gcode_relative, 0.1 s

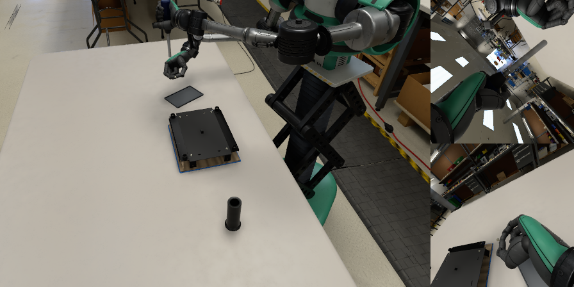R 464 -305 127, 31 85 -43, 90 -40 -14, 0, tips 18 40 105, 19 52 107, 7 45 63, -10 43 56, -22 42 51. L 539 -312 383, 79 -61 -7, 61 78 13, 0, tips 35 -64 102, 20 -38 67, 6 -37 67, -9 -33 62, -22 -32 60. Base. Camera 865 750 819, -36 -64 -68, -88 48 1

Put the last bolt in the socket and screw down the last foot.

T1 G91 G1 X1.8 Y1.7 Z6.4 A3.3 B-1.6 C1.0 S0.0
T2 G91 G1 X0.0 Y-2.2 Z0.8 A0.1 B0.1 C-0.2 S0.0
